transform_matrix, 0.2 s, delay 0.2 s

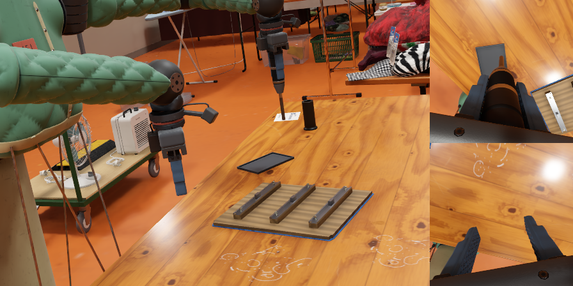R 600 -211 202, 0 -1 -100, 50 -87 1, 60. L 605 471 267, 0 1 -100, 64 -77 -1, 35. Camera 1191 -1273 635, -41 87 -29, 91 38 -15
right matrix: 0.866 0.500 0.002 0.600 0.500 -0.866 -0.006 -0.211 -0.001 0.006 -1.000 0.202; gripper: 0.060
left matrix: 0.771 0.637 -0.001 0.605 0.637 -0.771 0.010 0.471 0.006 -0.008 -1.000 0.267; gripper: 0.035

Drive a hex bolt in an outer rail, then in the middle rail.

right matrix: 0.866 0.501 0.002 0.600 0.501 -0.866 -0.005 -0.211 -0.001 0.006 -1.000 0.202
left matrix: 0.771 0.637 -0.004 0.606 0.637 -0.771 0.007 0.371 0.001 -0.008 -1.000 0.258; gripper: 0.025
